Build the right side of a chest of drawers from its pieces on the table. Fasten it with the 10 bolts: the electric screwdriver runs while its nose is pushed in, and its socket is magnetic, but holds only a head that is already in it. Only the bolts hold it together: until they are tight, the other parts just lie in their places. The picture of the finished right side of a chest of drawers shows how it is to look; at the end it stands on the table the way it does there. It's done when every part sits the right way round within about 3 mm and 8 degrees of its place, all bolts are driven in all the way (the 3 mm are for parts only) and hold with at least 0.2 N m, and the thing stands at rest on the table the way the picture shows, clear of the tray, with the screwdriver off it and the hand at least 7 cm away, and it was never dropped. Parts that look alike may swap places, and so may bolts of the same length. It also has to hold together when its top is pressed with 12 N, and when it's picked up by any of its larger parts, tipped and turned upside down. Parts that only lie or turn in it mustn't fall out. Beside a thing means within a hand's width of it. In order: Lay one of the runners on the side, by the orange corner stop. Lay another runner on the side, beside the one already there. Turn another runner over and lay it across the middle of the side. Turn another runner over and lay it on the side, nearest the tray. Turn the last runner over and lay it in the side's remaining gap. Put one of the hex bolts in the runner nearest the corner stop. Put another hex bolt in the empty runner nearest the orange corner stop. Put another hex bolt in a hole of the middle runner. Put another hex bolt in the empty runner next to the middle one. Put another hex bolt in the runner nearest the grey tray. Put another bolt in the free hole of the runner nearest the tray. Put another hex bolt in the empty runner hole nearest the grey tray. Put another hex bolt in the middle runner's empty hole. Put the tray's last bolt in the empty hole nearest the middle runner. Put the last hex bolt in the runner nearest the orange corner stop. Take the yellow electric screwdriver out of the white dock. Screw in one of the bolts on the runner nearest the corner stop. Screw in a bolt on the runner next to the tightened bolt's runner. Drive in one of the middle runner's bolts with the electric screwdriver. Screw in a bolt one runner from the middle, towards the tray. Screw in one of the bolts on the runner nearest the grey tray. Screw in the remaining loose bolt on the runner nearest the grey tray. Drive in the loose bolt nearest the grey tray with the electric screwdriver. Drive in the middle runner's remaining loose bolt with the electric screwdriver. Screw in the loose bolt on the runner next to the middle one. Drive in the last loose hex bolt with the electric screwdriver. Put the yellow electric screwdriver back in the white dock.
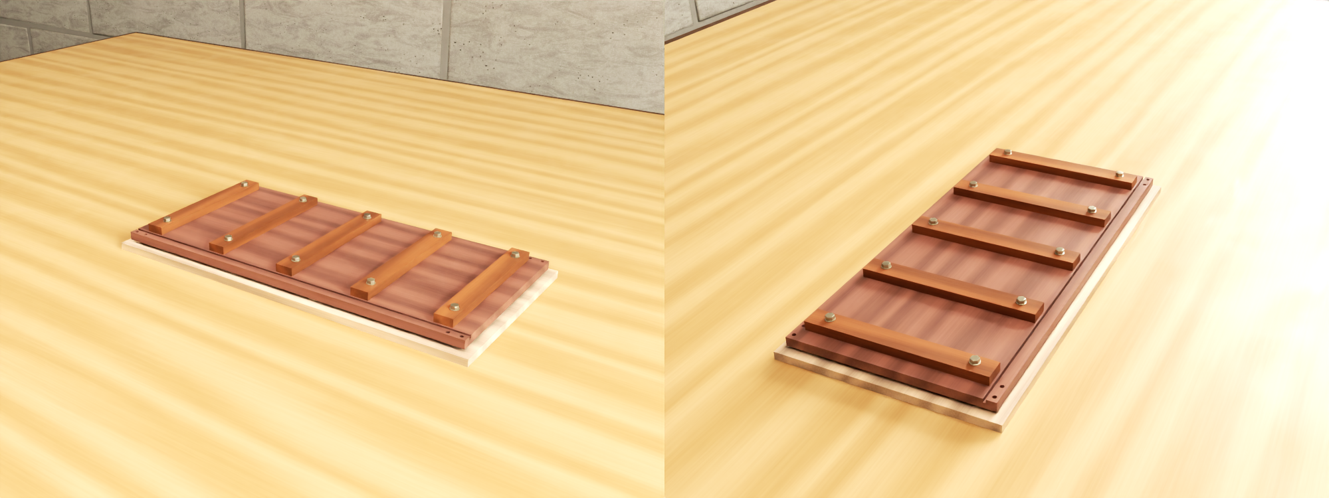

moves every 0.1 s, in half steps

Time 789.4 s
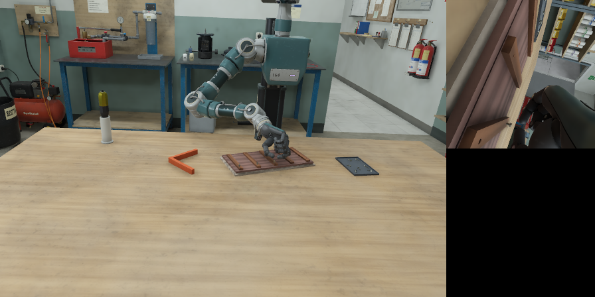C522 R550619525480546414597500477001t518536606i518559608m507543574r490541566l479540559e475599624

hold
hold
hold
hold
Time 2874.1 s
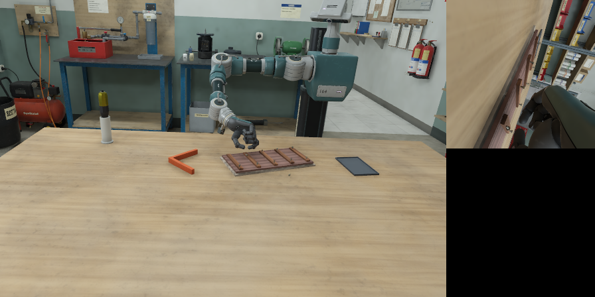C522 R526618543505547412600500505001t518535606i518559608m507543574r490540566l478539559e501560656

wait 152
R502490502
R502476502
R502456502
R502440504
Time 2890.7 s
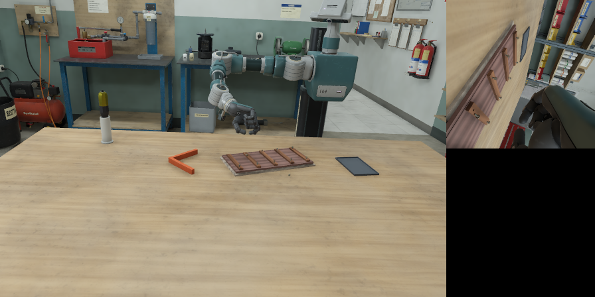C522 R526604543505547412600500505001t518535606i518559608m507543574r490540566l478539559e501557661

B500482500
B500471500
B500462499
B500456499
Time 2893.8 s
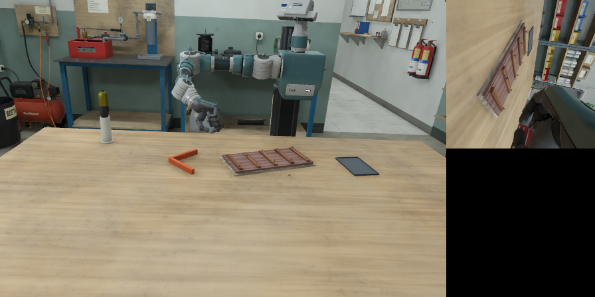C522 R493603543507559420600500509001t518535606i518559608m507543574r490540566l478539559e464558658

R563502484556488504500t500501500i500499499
R567506481561488506500
R567510481563488508500i500499500
R571514481563488510500
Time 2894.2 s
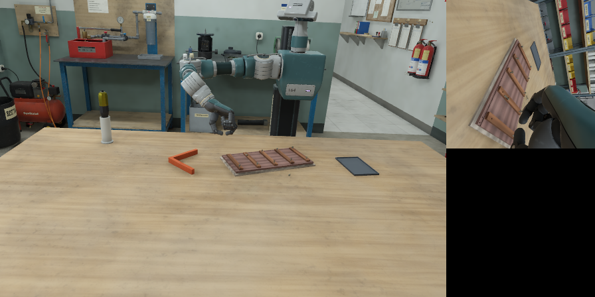C522 R506606540510587451598499517000t518536606i518558608m507543574r490540566l478539559e466563639

R571520481563488512500i500499500
R571524483561488512500e554504372
R571532483559488512500
R569538483557488514500
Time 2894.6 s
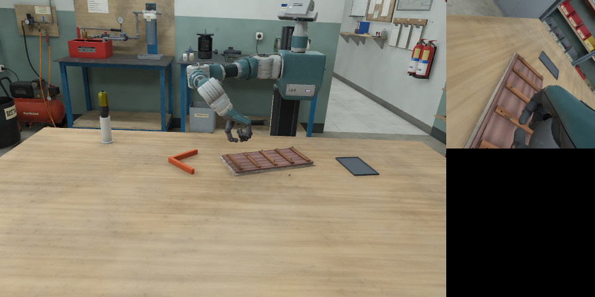C522 R520612538504600492597498525000t518536606i518558608m507543574r490540566l478539559e476565614

R559544486551490513500
R543542489537492510500
R526534496520496507500
R512518501508498503500
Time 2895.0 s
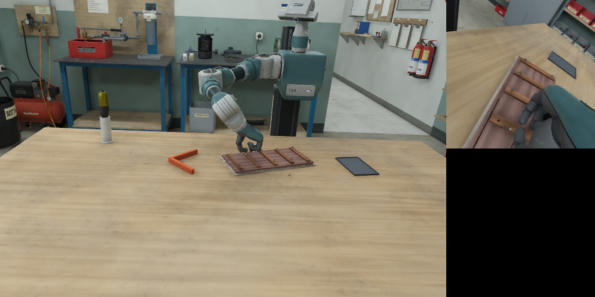C522 R527620536498599515596498529000t518536606i518558608m507543574r490540566l478539559e489568597

hold
hold
hold
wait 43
R500502506
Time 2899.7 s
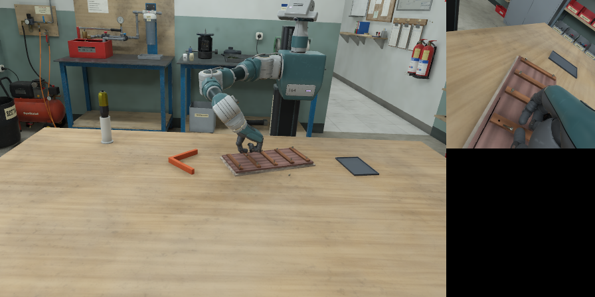C522 R527620537498599515596497529000t518536606i518558608m507543574r490540566l478539559e490568597

R497506516
R495510520
R497512516
R501508508
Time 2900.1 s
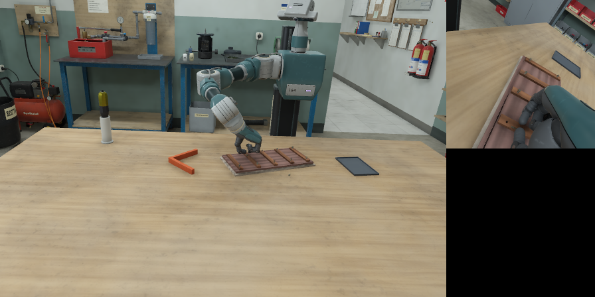C522 R526623539498599515596497529000t518536606i518558608m507543574r490540566l478539559e488569599

R502504504
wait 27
R502500502
R502504502
R502506502
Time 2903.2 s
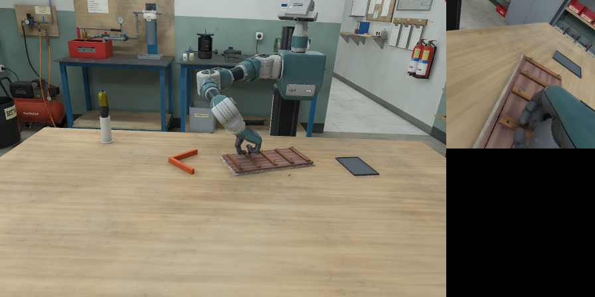C522 R526623539498599515596497529000t518536606i518558608m507543574r490540566l478539559e488569599

R502506504
R502506504
R502506504
R502506502
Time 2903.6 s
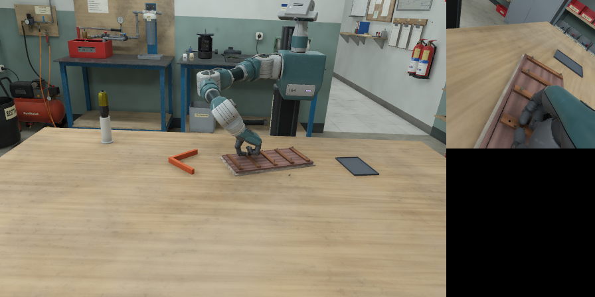C522 R526625540498599515596497529000t518536606i518558608m507543574r490540566l478539559e488570600

R502506502
R502498502i500501500l501500501
hold
hold
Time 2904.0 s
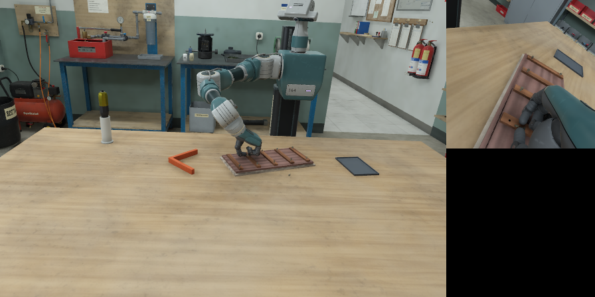C522 R526625540498599515596497529000t518536606i519558607m507543574r490540566l479539560e488570600

hold
hold
hold
hold
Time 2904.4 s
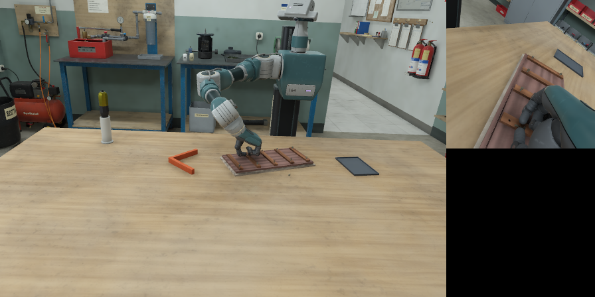C522 R526625540498599515596497529000t518536606i519558607m507543574r490540566l479539560e488570600

hold
hold
hold
hold
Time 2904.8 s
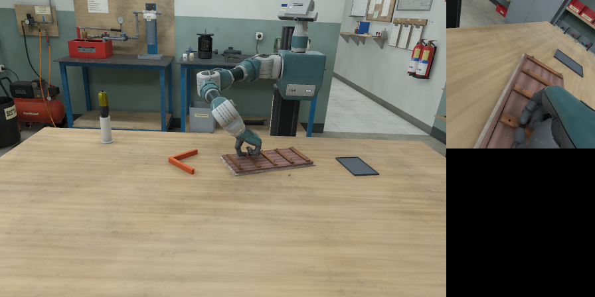C522 R526625540498599515596497529000t518536606i519558607m507543574r490540566l479539560e488570600

hold
hold
hold
hold
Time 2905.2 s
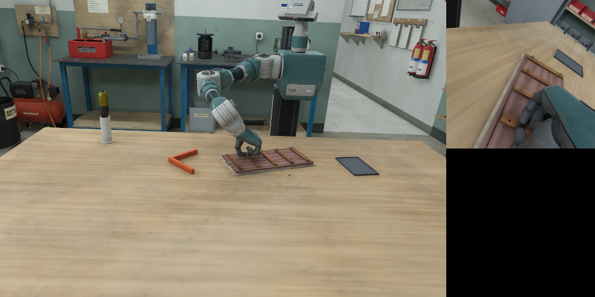C522 R526625540498599515596497529000t518536606i519558607m507543574r490540566l479539560e488570600

hold
hold
hold
hold
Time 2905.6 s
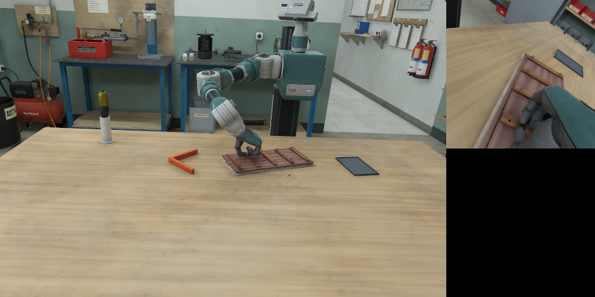C522 R526625540498599515596497529000t518536606i519558607m507543574r490540566l479539560e488570600

hold
hold
hold
hold
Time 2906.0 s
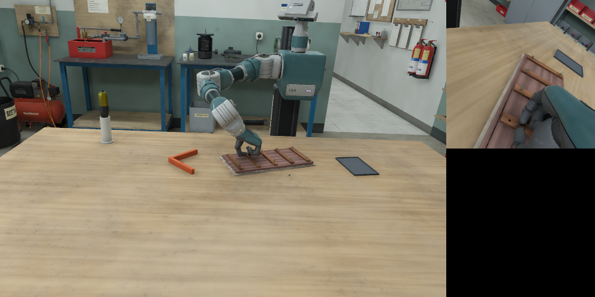C522 R526625540498599515596497529000t518536606i519558607m507543574r490540566l479539560e488570600

hold
hold
hold
hold
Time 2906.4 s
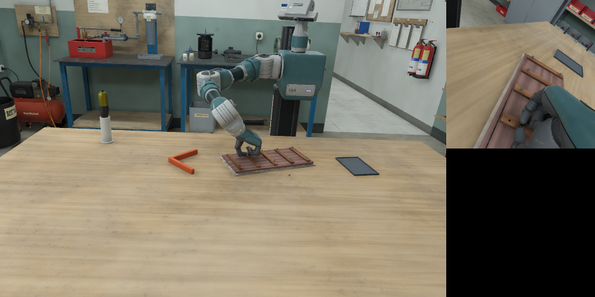C522 R526625540498599515596497529000t518536606i519558608m507543574r490540566l479539560e488570600

hold
hold
hold
hold
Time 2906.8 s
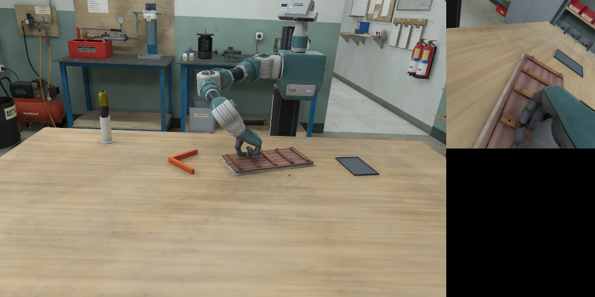C522 R526625540498599515596497529000t518536606i519558608m507543574r490540566l479539560e488570600

hold
hold
hold
hold
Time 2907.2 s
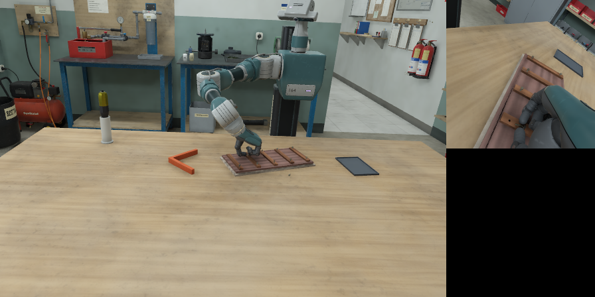C522 R526625540498599515596497529000t518536606i519558607m507543574r490540566l479539560e488570600

hold
hold
hold
hold
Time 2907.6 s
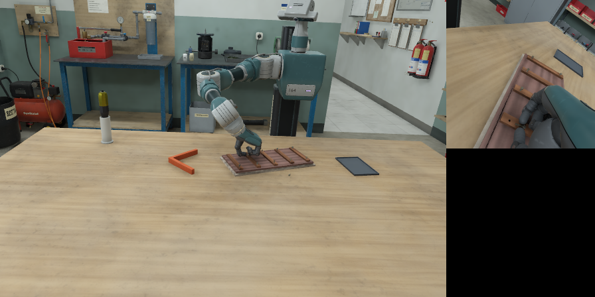C522 R526625540498599515596497529000t518536606i519558608m507543574r490540566l479539560e488570600

hold
hold
hold
hold
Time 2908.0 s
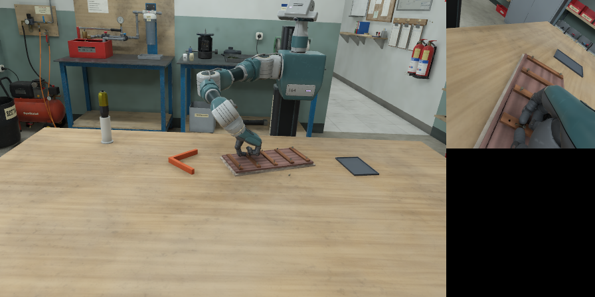C522 R526625540498599515596497529000t518536606i519558608m507543574r490540566l479539560e488570600

hold
hold
hold
hold
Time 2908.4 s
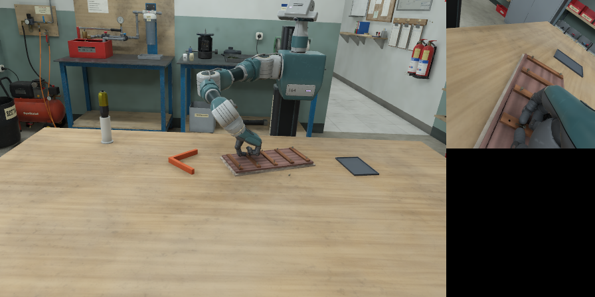C522 R526625540498599515596497529000t518536606i519558607m507543574r490540566l479539560e488570600

hold
hold
hold
hold
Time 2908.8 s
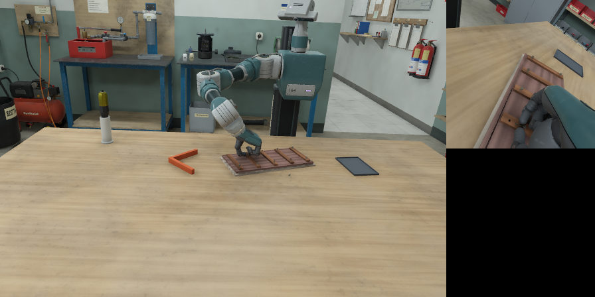C522 R526625540498599515596497529000t518536606i519558607m507543574r490540566l479539560e488570600

hold
hold
hold
hold
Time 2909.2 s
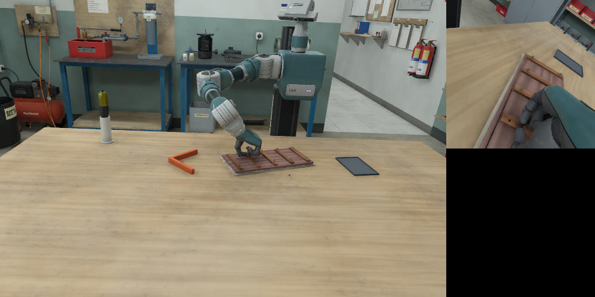C522 R526625540498599515596497529000t518536606i519558608m507543574r490540566l479539560e488570600

hold
hold
hold
hold
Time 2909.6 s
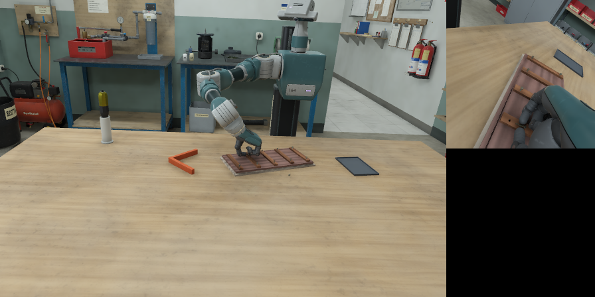C522 R526625540498599515596497529000t518536606i519558608m507543574r490540566l479539560e488570600

hold
hold
hold
hold
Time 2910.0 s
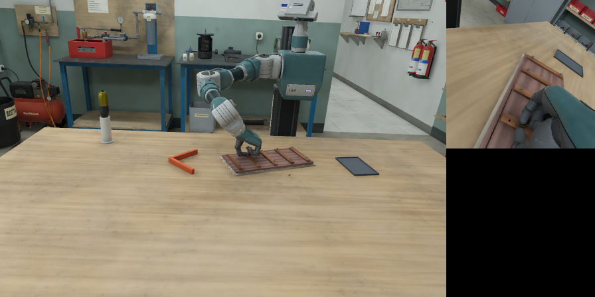C522 R526625540498599515596497529000t518536606i519558608m507543574r490540566l479539560e488570600

hold
hold
hold
hold
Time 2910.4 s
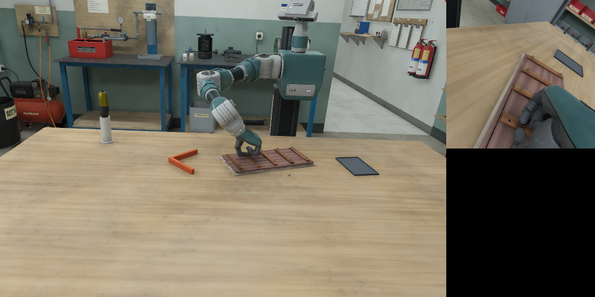C522 R526625540498599515596497529000t518536606i519558607m507543574r490540566l479539560e488570600

hold
hold
hold
hold
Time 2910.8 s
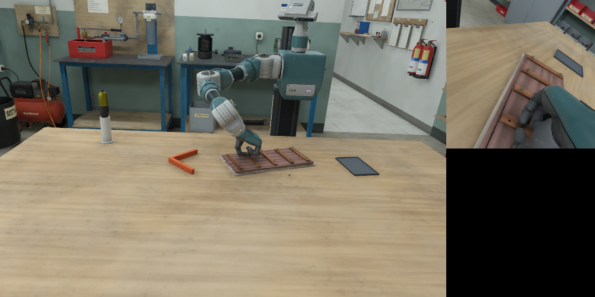C522 R526625540498599515596497529000t518536606i519558607m507543574r490540566l479539560e488570600

hold
hold
hold
hold
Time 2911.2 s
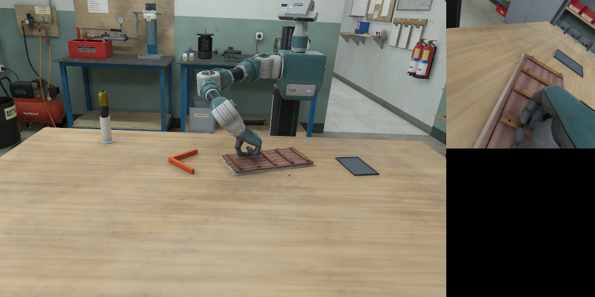C522 R526625540498599515596497529000t518536606i519558607m507543574r490540566l479539560e488570600

hold
hold
hold
hold
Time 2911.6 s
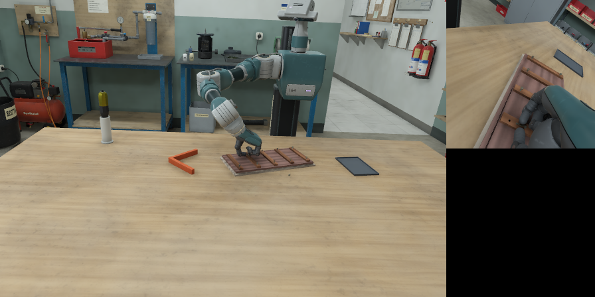C522 R526625540498599515596497529000t518536606i519558607m507543574r490540566l479539560e488570600

hold
hold
hold
hold
